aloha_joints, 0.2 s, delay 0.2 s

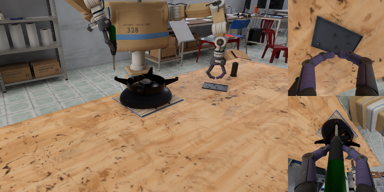R joints 142 44 -126 107 -57 34 4, 421 -247 290, 16 33 -93, -90 43 0, 25, tips 0 -21 145, 0 21 146. L joints 105 39 -130 83 -59 14 -152, 439 375 48, 0 0 -100, -28 -96 0, 6, tips 0 12 130, 0 -11 130. Torso joints 454. Base. Camera 1518 -424 542, -86 26 -43, 30 96 0
[1.837, 0.678, -2.272, 1.449, -1.036, 0.246, -2.654, 0.05, 0.000, 0.012, 0.130, 0.000, -0.011, 0.130, 2.478, 0.765, -2.196, 1.860, -0.987, 0.596, 0.066, 0.20, 0.000, -0.021, 0.145, 0.000, 0.021, 0.146, 0.454, 0.000, 0.000, 0.000]

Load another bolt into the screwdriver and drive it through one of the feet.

[1.837, 0.678, -2.272, 1.449, -1.035, 0.246, -2.654, 0.04, 0.000, 0.011, 0.130, 0.000, -0.010, 0.130, 2.468, 0.764, -2.195, 1.862, -0.981, 0.587, 0.069, 0.09, 0.000, 0.006, 0.132, 0.000, -0.017, 0.125, 0.454, 0.000, 0.000, 0.000]
